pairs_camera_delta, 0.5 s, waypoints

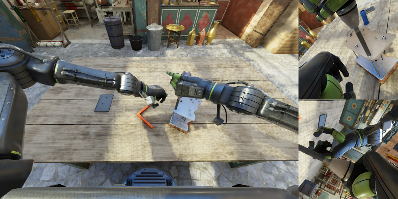R 115 -77 439, -17 -55 82, -98 14 -10, 0, tips 15 43 122, 21 49 125, 4 44 121, -12 47 122, -27 89 109. L 52 25 537, 21 66 72, -77 57 -30, 4, tips 17 -33 107, 18 -61 108, 7 -43 74, -10 -40 66, -21 -39 60. Base. Head 0 50. Camera 581, 0 -64 -77

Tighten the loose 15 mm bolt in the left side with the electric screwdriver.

R: position x=-1 y=+7 z=+8 rotation rx=-0.8 ry=-0.4 rz=+0.3 thumb thumb_x=+6 thumb_y=+22 thumb_z=-9 index index_x=-3 index_y=-26 index_z=-15 middle middle_x=+0 middle_y=-1 middle_z=-1 ring ring_x=+0 ring_y=+0 ring_z=+0 little little_x=+0 little_y=+0 little_z=+0 | L: position x=+0 y=+0 z=+0 thumb thumb_x=+0 thumb_y=+0 thumb_z=+0 index index_x=+0 index_y=+0 index_z=+0 middle middle_x=+0 middle_y=+0 middle_z=+0 ring ring_x=+0 ring_y=+0 ring_z=-1 little little_x=+0 little_y=+0 little_z=+0 | base forward=+0 left=-1 turn_left=+0.0
